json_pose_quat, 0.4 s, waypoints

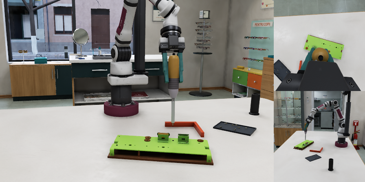R 471 89 239, 42 -6 -91, -17 -99 -1, 35. Camera 1318 -231 385, -95 22 -20, 23 97 1
{"arm": {"position": [0.471, 0.089, 0.239], "rotation": [0.012, 0.973, -0.084, 0.216], "gripper": 0.035}}

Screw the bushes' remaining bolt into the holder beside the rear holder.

{"arm": {"position": [0.477, 0.137, 0.211], "rotation": [0.015, 0.977, -0.083, 0.195], "gripper": 0.000}}
